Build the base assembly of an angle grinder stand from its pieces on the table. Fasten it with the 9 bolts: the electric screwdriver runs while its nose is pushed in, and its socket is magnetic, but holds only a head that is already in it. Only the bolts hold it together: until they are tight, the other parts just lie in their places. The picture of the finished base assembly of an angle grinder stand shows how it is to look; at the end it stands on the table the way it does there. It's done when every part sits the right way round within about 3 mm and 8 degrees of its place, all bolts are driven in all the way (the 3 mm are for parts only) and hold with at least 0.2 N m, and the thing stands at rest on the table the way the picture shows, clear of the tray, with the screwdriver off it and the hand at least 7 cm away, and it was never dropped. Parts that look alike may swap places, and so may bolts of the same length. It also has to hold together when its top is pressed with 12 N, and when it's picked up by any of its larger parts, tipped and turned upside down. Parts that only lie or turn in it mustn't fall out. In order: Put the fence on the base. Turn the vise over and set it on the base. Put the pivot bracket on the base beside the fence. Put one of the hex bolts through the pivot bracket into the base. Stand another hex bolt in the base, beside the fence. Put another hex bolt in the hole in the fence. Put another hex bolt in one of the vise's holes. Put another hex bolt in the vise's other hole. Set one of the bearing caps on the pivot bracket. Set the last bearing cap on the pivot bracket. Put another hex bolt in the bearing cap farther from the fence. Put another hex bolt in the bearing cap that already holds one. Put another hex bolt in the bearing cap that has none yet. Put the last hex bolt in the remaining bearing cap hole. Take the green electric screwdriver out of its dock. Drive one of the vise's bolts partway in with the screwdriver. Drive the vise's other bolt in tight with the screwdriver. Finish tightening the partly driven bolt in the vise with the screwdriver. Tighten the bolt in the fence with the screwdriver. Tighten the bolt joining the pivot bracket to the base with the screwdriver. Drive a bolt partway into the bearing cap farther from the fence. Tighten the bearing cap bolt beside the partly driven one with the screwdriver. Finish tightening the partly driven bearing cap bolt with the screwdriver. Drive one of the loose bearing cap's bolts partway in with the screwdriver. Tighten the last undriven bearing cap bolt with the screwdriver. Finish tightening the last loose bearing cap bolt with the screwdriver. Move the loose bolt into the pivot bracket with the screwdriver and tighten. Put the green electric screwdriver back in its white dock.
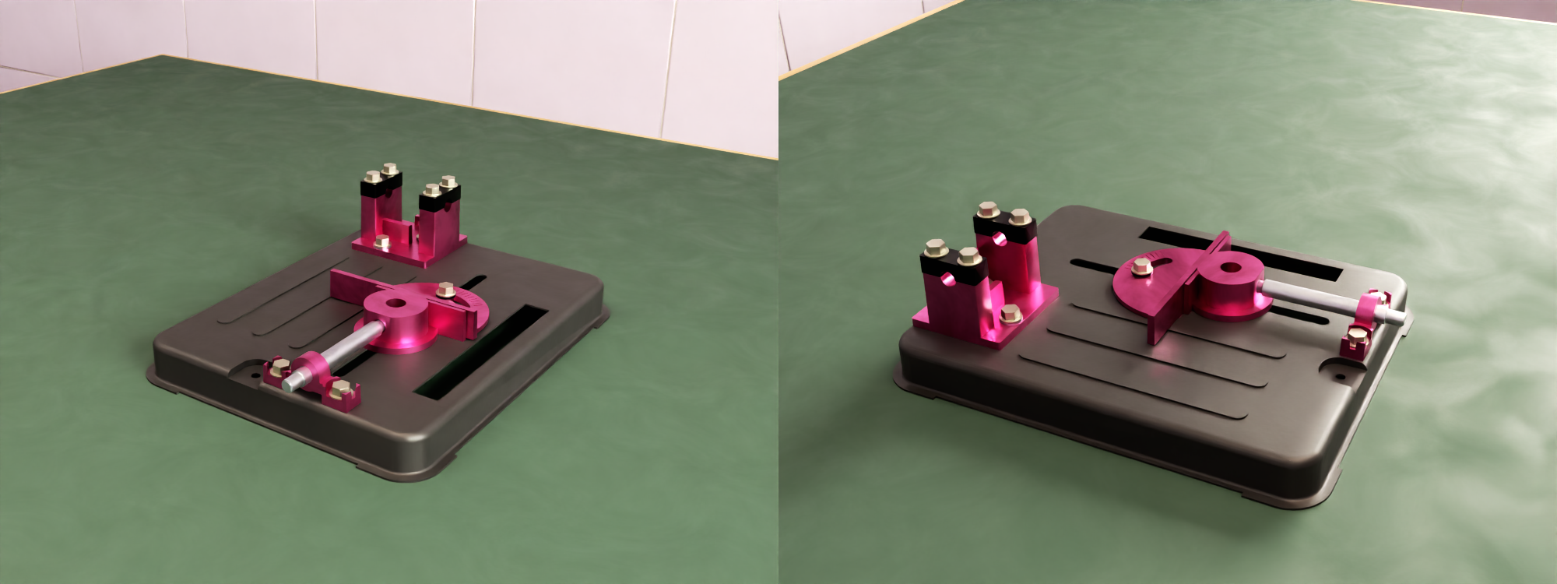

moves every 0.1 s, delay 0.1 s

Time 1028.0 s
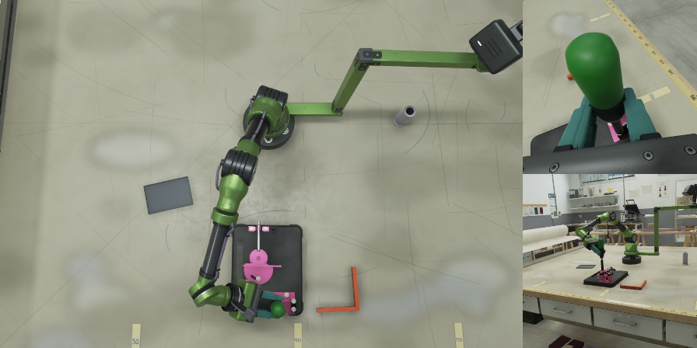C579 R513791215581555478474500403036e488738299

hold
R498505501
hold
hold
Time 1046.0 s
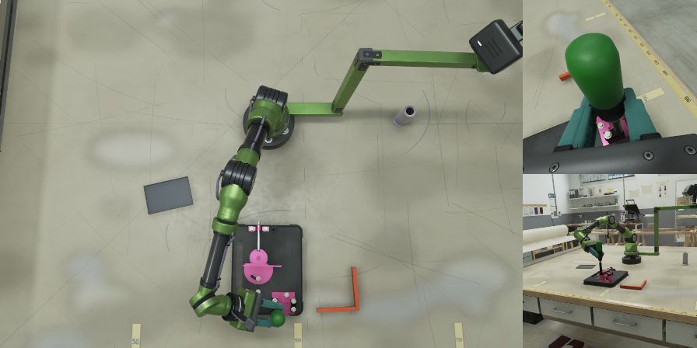C579 R513793209581555479475499403036e488745294

R499508501
R499508501
hold
hold
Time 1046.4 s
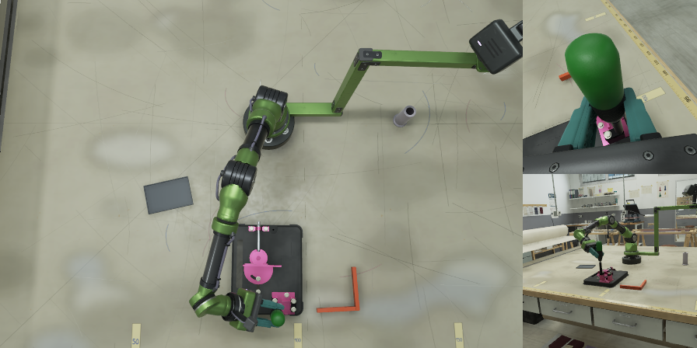C579 R513793209581555479475500403036e488745294

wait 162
R499507501
R499505500
R499500500
R498495501
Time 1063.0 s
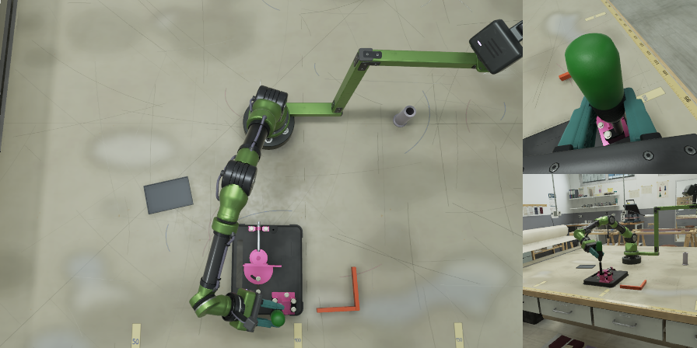C579 R513793209581555479475500403036e488745294

R496493504
R492490508
R487493514
R483503519501500500500
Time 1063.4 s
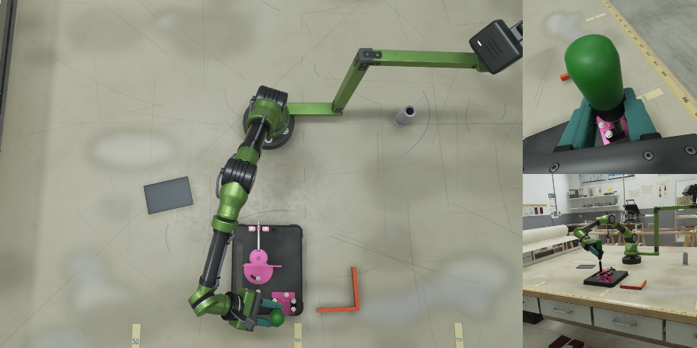C579 R511790211580556479474500403036e487741297

R482513519500500498500
R483520517
R487520512500500499500
R493517507
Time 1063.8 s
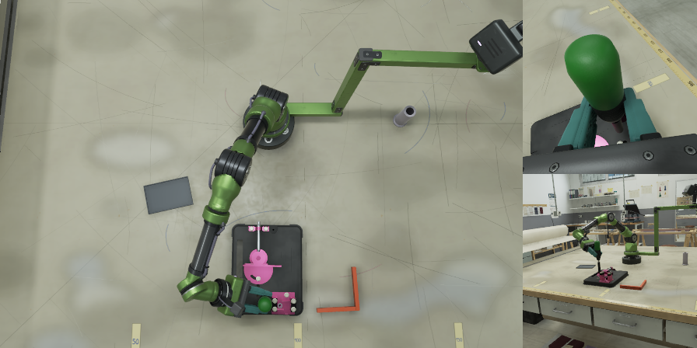C579 R504797219581555479474500403036e483739300

R498511503
R500505501
hold
hold
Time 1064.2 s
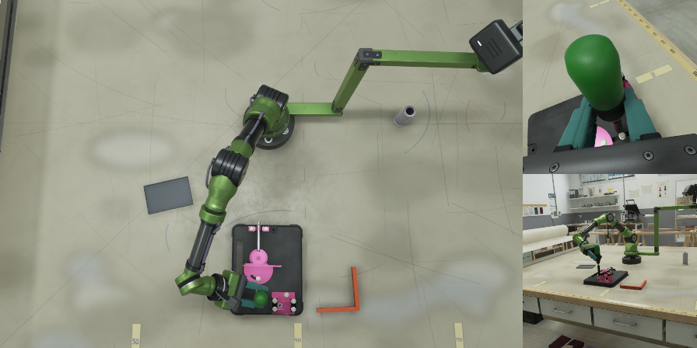C579 R503801220581555479474500403036e483740299

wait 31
R497501500
R494505499
R493508499500500501500
R496509500
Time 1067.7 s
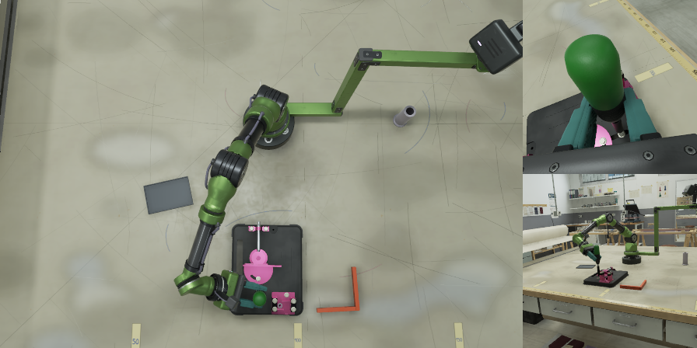C579 R501802220581555479474500403036e482741299

R499509500
R500510500
R500508500
R500508501
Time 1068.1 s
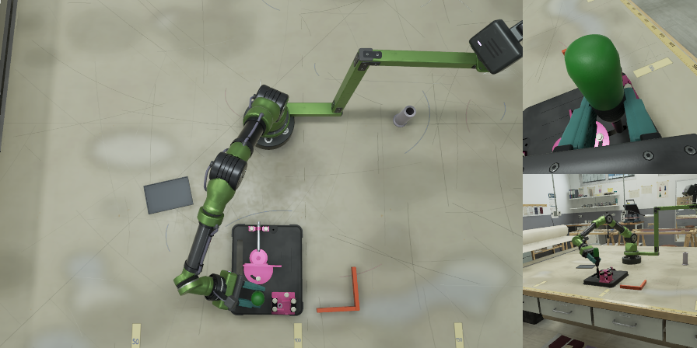C579 R501806220580556479474500403036e481743298

hold
R499506501
hold
hold
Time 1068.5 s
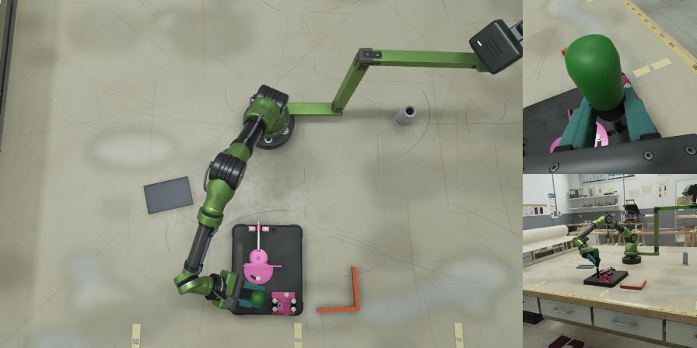C579 R500807219581555478474499403036e481743298

R500507502502500502500
hold
hold
R499507502
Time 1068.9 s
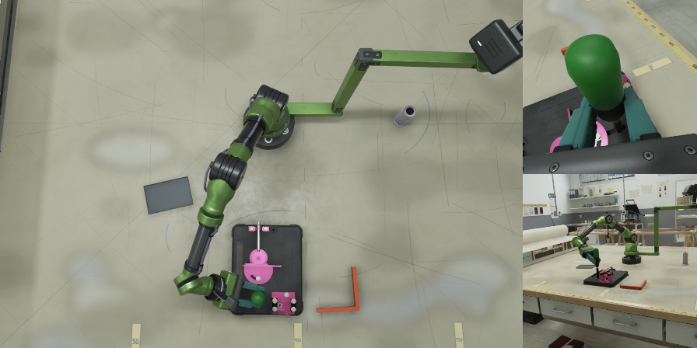C579 R500807219580556478474499403036e481743298

hold
hold
hold
hold
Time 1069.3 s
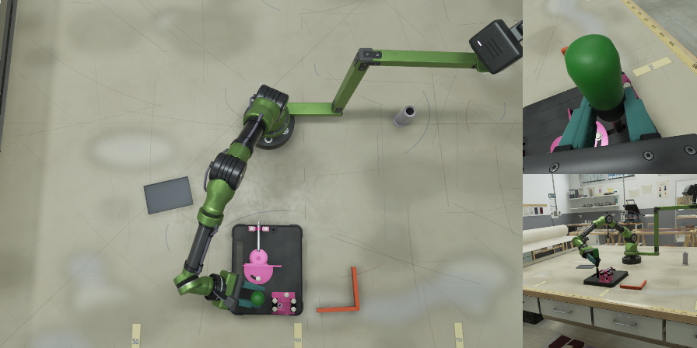C579 R500807220580556478474499403036e481743298

hold
hold
hold
hold
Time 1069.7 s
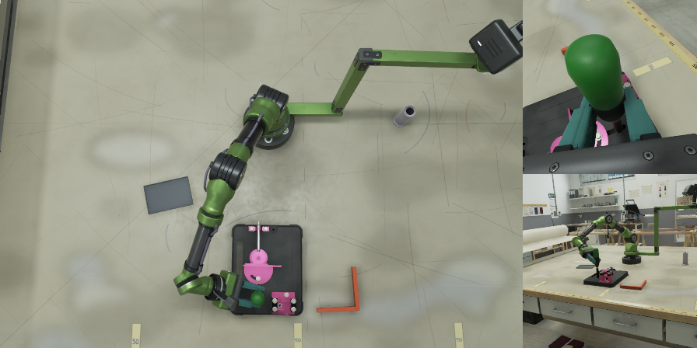C579 R500807220580556478474499403036e481743298

hold
hold
hold
R499504502
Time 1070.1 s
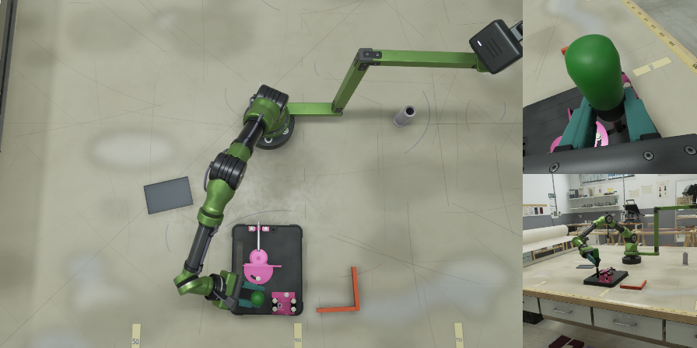C579 R500807220580556478474499403036e481743298

R499500502
R500494501
R500489500
R500482499
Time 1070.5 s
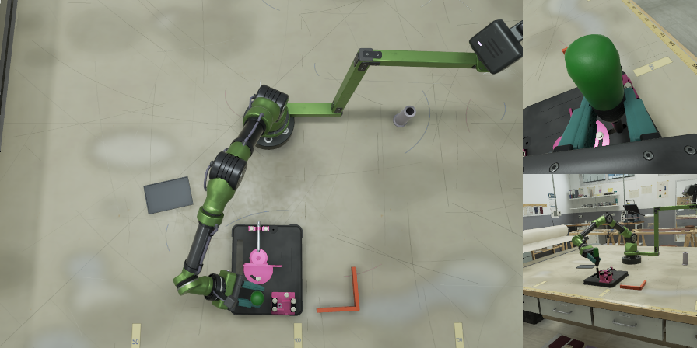C579 R500805220580557479474501403036e482742298

R500479499
R499478500
R499478500
R500477500
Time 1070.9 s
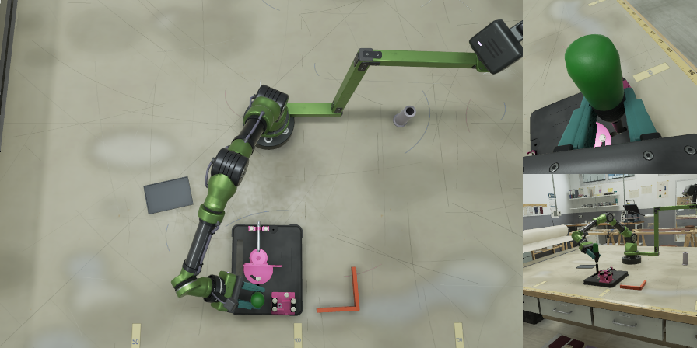C579 R500797220579557479474500403036e483740300

R501474499
R503471499
R507468496
R514467491
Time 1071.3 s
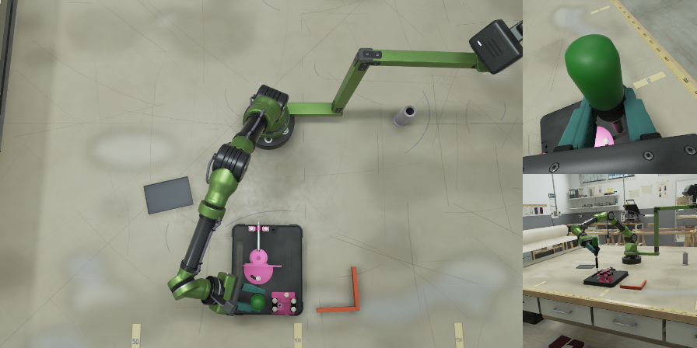C579 R501786219579557479474500403036e484737302

R521474487499500499500
R526488484
R526504484
R523518487
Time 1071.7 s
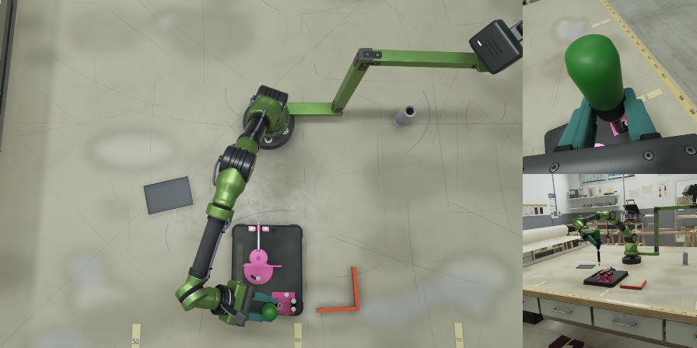C579 R511777213580557479474500403036e489738299

R516525491
R509526495500500499500
R503520498
R501513500
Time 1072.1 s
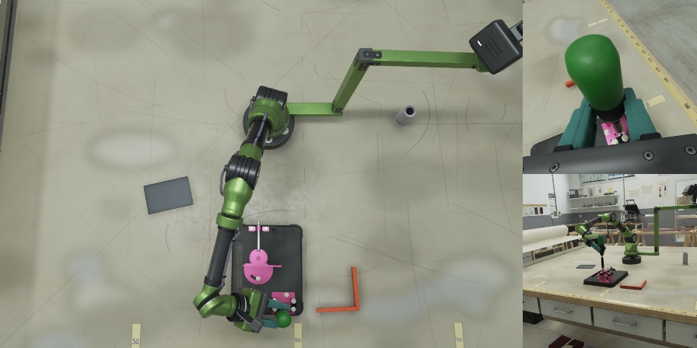C579 R517786210580556479474500403036e490741296

R500506500
R500502500
hold
hold
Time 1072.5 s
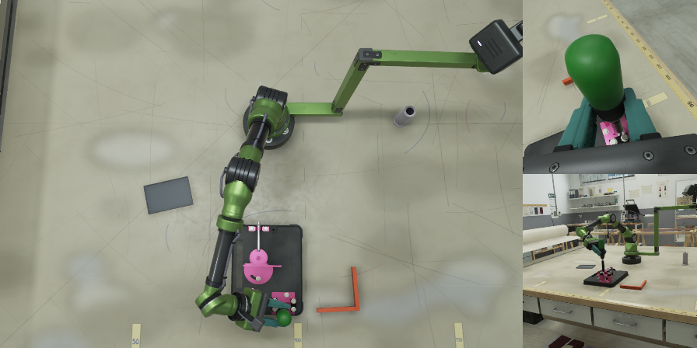C579 R517790210580556479474500403036e490742296

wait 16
R500500500
R500501500
R500502501
R501503501
R501504500
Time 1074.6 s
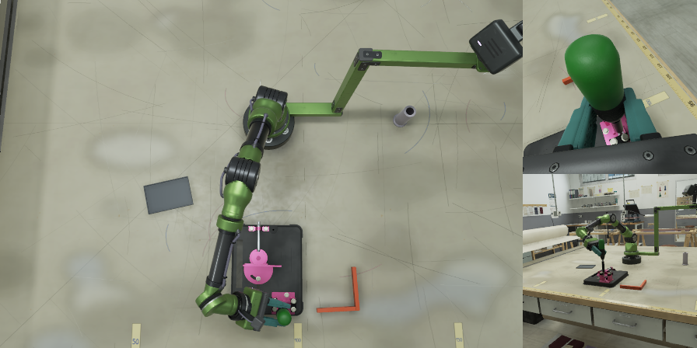C579 R517791210580556479474500403036e490741296

R501504500
R500505500
R500505500
R500505500
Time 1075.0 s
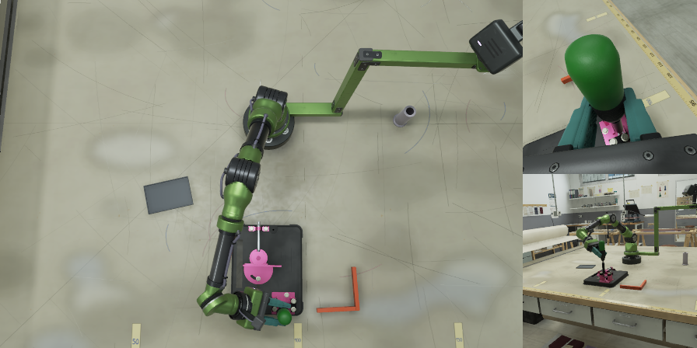C579 R517793210580556479474500403036e490742295

R499505500
R499505500
R500504500
R500504500
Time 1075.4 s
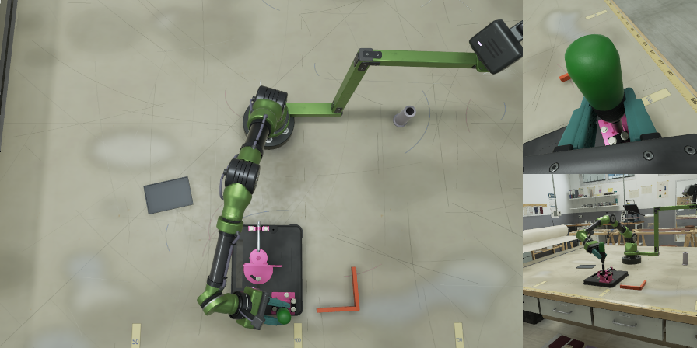C579 R517796210580556479474500403036e490743295

R500504500
R500503500
R500503500
R500503500
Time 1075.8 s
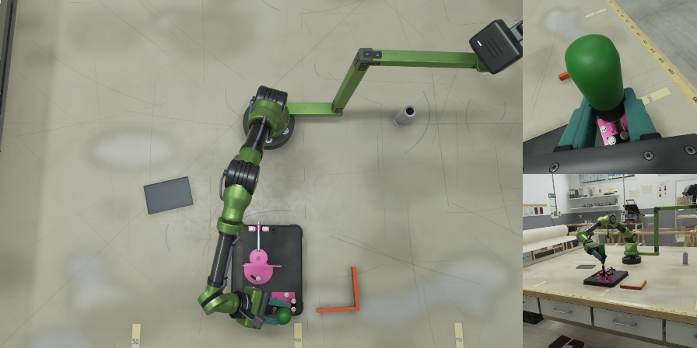C579 R517798210580556479474500403036e490743294

R500503500
R500503500
R500503500
R500503500
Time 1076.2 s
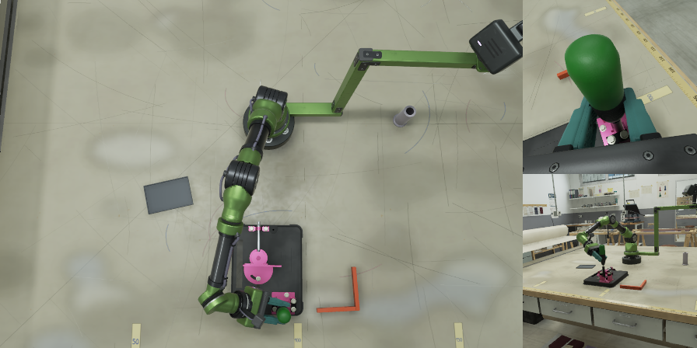C579 R517800210580556479474500403036e489744294

R500504500
R500504500
R500503500
hold
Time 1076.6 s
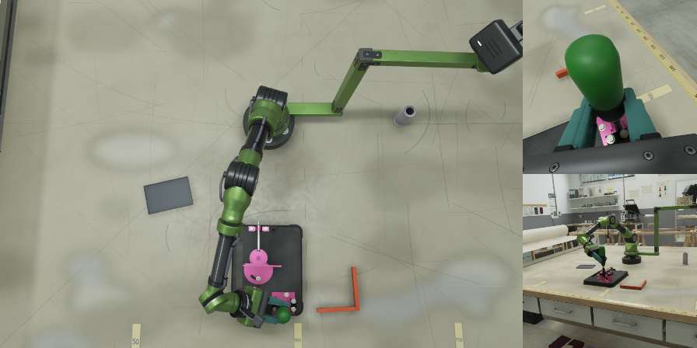C579 R517801210580556479474500403036e489744294

R500500500
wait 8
R500502500
R500504500
R500504500
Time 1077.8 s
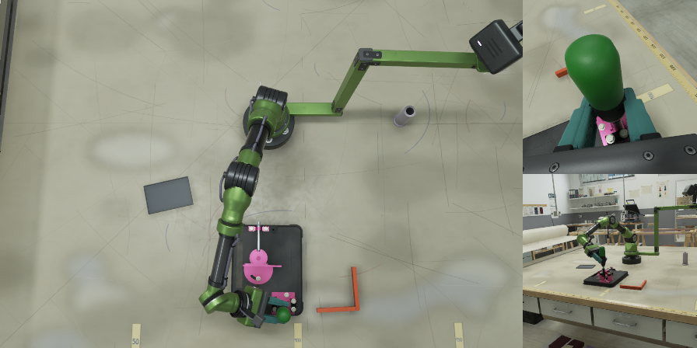C579 R517802210580556479474500403036e489745293

R500505501
R500506501
R500505500
R500505500
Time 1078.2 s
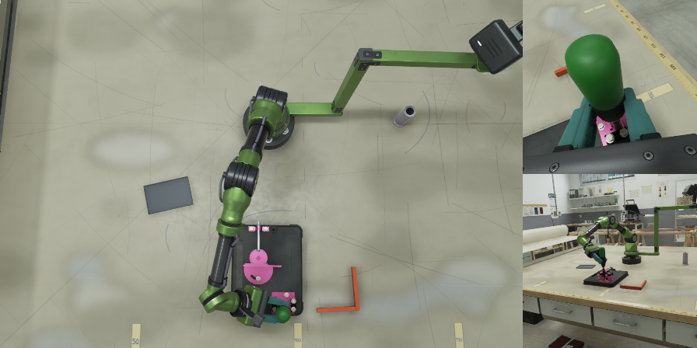C579 R517803210580556479474500403036e489745293

R500506500
hold
R500506500
hold
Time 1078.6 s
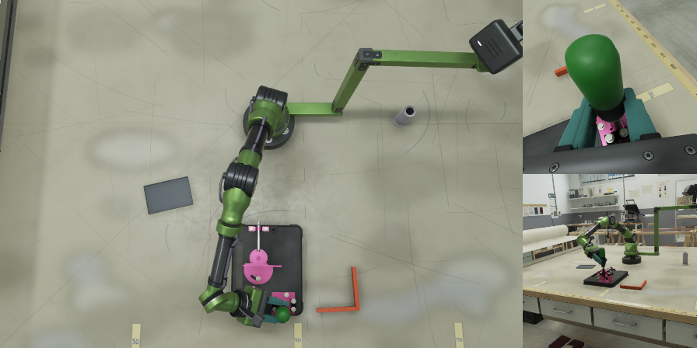C579 R517803210580556479475500403036e489745293

R500506500
hold
R500506500
hold
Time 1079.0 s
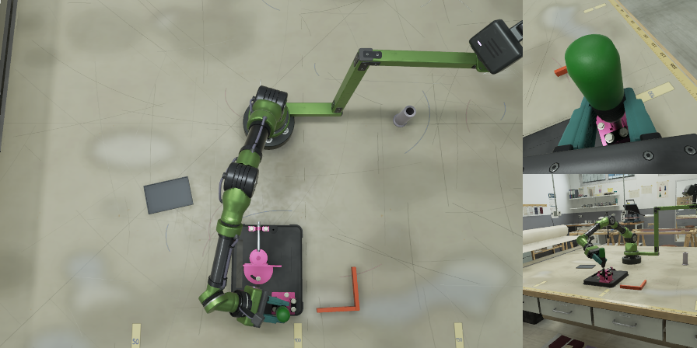C579 R517804210580556479475500403036e489746293

R500507500
hold
hold
hold
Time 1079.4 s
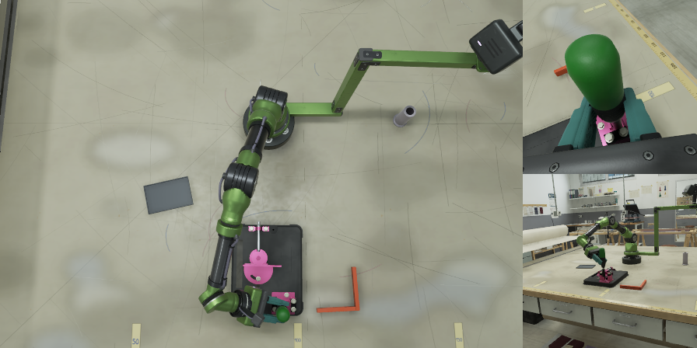C579 R517804210580555479475500403036e489746293

R500507500
hold
hold
hold
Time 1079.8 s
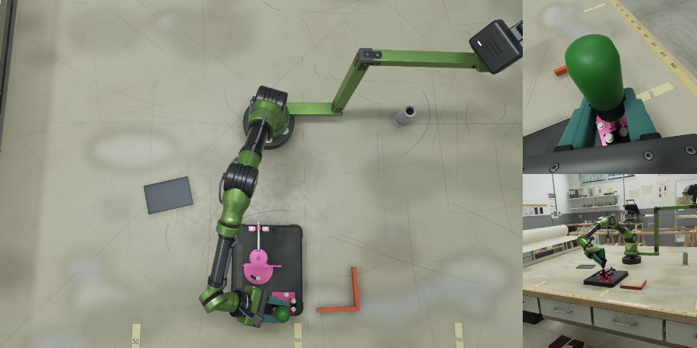C579 R517804210581555479475500403036e489746293

hold
R500507501
hold
hold
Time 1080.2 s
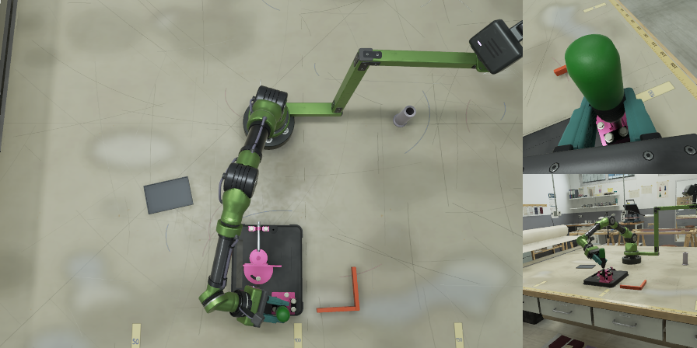C579 R517804210580555479475500403036e489746293

R500507500
hold
R500507500
hold
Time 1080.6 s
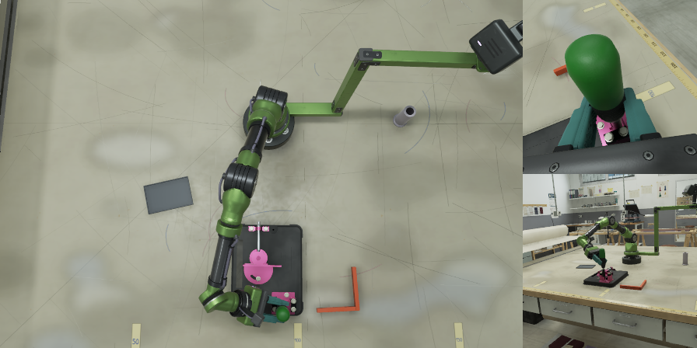C579 R517805210581555479475500403036e489746293

R500507500
hold
R500507500
R500508501
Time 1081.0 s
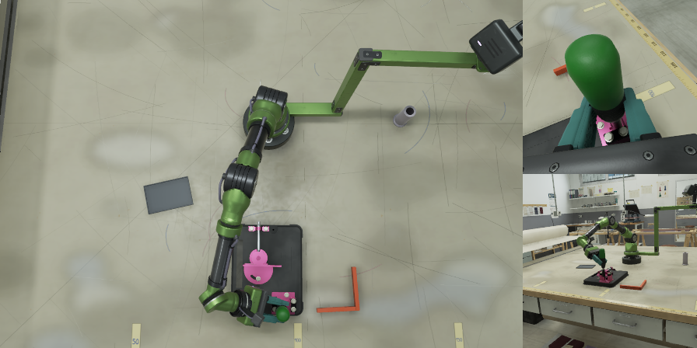C579 R517805210581555479475500403036e489746293

R500508500
hold
hold
hold
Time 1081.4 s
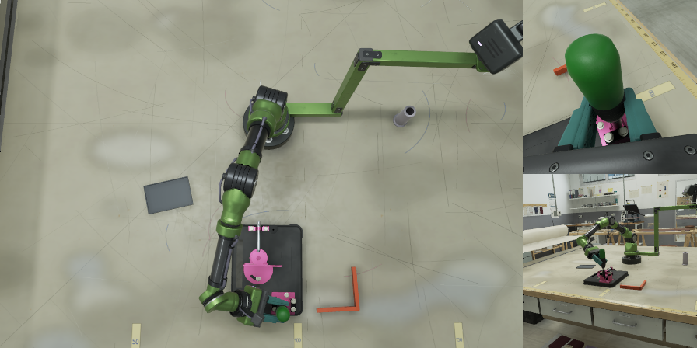C579 R517805210581555479475500403036e489746293

hold
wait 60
R500506500
R500503500
R500498500
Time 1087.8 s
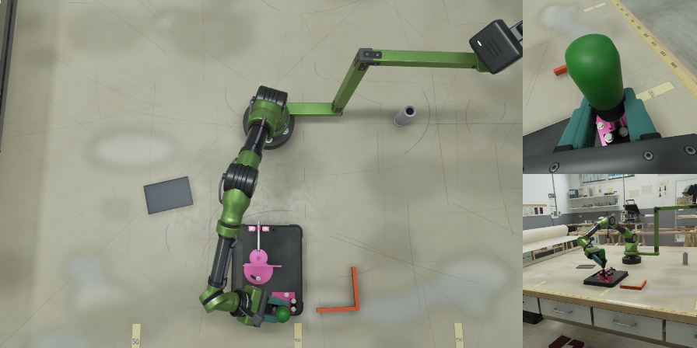C579 R517805210581555479475500403036e489746293

R500492500
R500486502
R502476504500499500500
R507474508500497500500
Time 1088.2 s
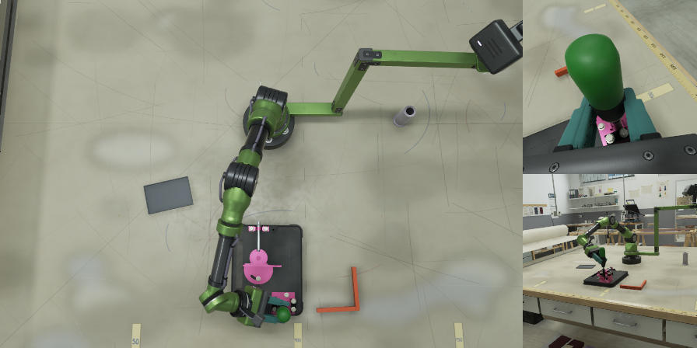C579 R517801210580556479474500403036e489744294

R513472513500496500500
R521472521500494500500
R528472528500492500500
R534476533500492499500
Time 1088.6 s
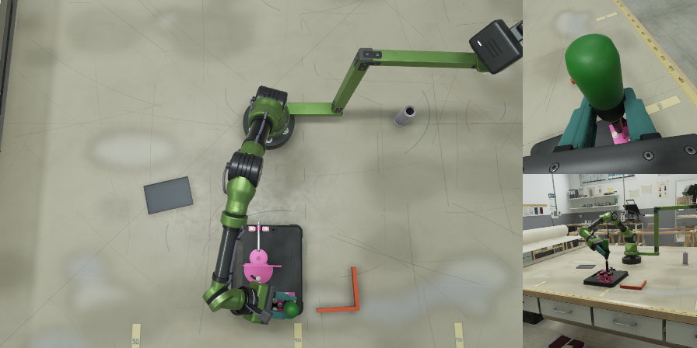C579 R525788218581556485482500402036e494734301

R538480536501491499500
R539482538501491500500
R538484539500491500500
R535486539500491500500
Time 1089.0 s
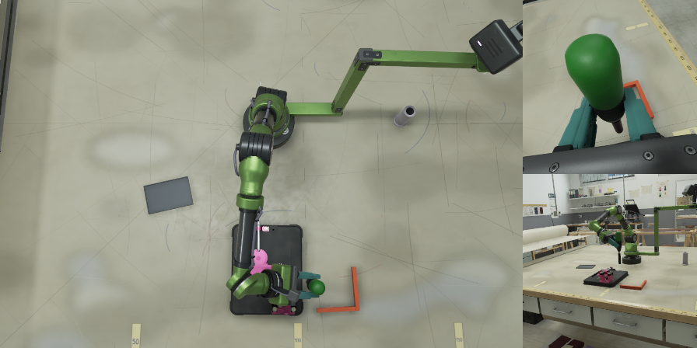C579 R541780234583556495494500400036e500724312

R534488539500491500500
R535491538500491500500
R537494538501491499500
R537495540501491499500
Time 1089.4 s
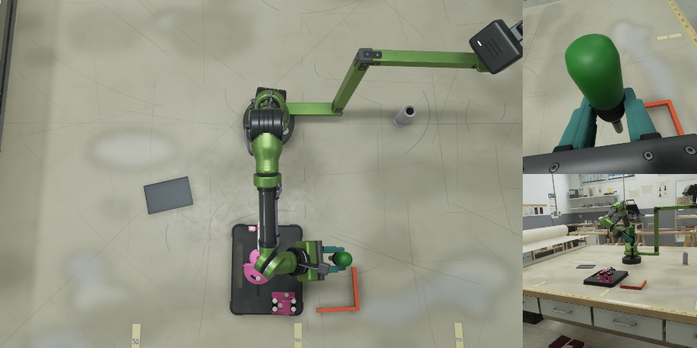C579 R555776249582556505506500400036e504719320

R536494544500491500500
R533495545500491500500
R531496545500491500500
R530496545500492500500
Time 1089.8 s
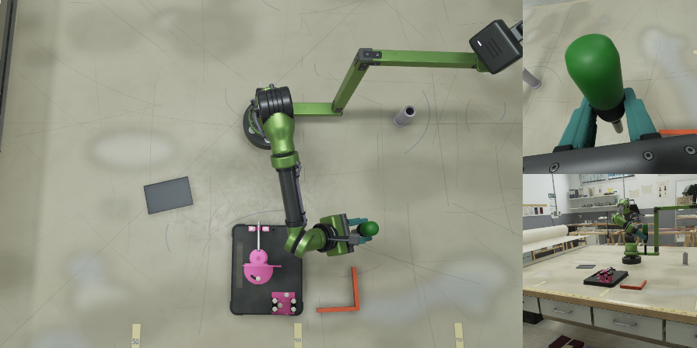C579 R572774270581556518521500402036e509713332

R530496545501492500500
R530497546501491499500
R529499548500491499500
R528499548500491500500
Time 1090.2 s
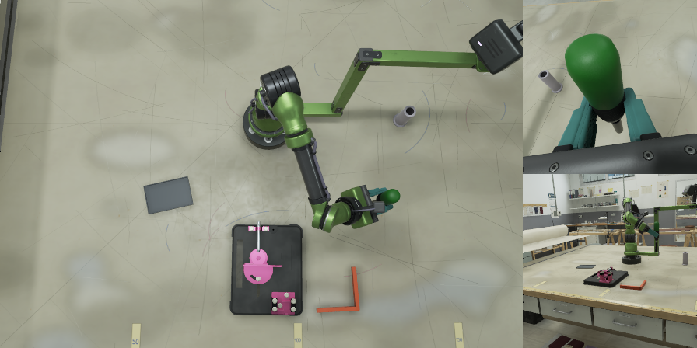C579 R584772288578556527532500405036e511711339

R526498547500492500500
R526500547500492500500
R527501547500491500500
R526501548500491499500
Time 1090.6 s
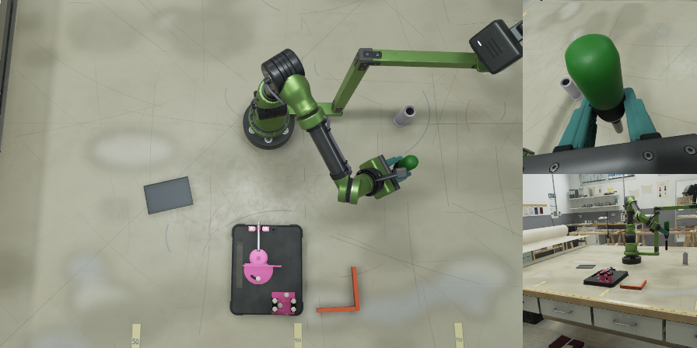C579 R598773312574556538546500411036e512710347

R525500548500492499500
R524501549501492500500
R522504551501491500500
R521507551500491499500
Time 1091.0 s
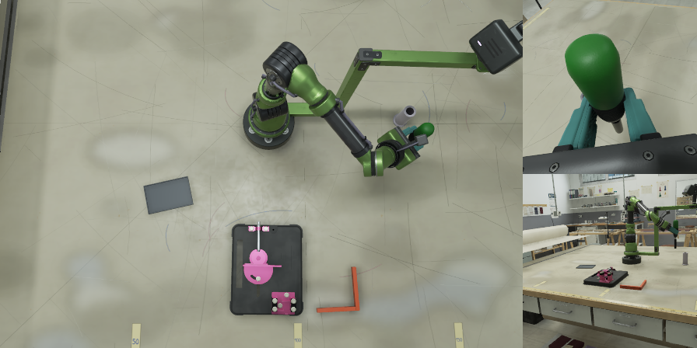C579 R608773331569556546556500417036e513710350

R520509549500492499500
R517512544500492500500
R514514539500493500500
R510516529500495499500
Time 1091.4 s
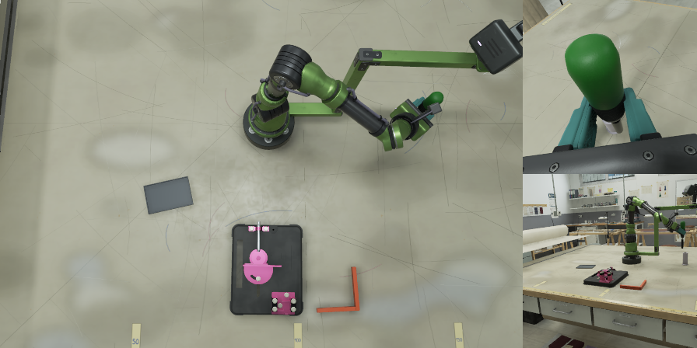C579 R617779355561556555567500426036e518711346

R506518519501496500500
R503515510
R502510504
R501505500
